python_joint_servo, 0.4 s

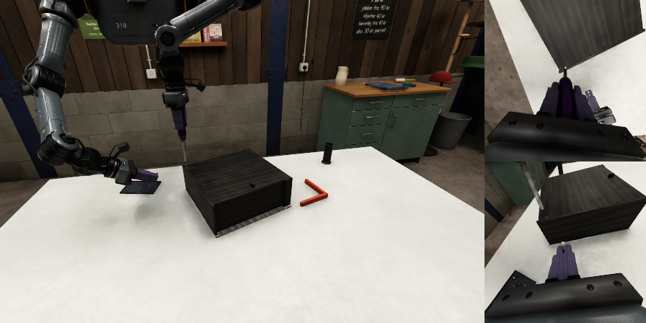R joints 33 19 -52 48 -67 14 168, 421 -35 144, -16 83 -53, 98 19 0, 2. L joints 91 22 -117 116 -66 -11 67, 352 88 307, 0 0 -100, 91 -42 0, 27. Torso joints 640. Base. Camera 1208 74 581, -85 24 -46, 28 96 -2
right.servo_j([0.575, 0.325, -0.900, 0.831, -1.173, 0.246, 2.928])
right.gripper.move(0.002)
left.servo_j([1.588, 0.376, -2.042, 2.023, -1.144, -0.185, 1.174])
left.gripper.move(0.027)
torso.move(0.640)
base.move(0.000, 0.000, 0.000)

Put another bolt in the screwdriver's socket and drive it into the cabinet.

right.servo_j([0.576, 0.325, -0.900, 0.830, -1.173, 0.247, 2.928])
right.gripper.move(0.000)
left.servo_j([1.599, 0.379, -2.032, 2.032, -1.155, -0.172, 1.181])
left.gripper.move(0.000)
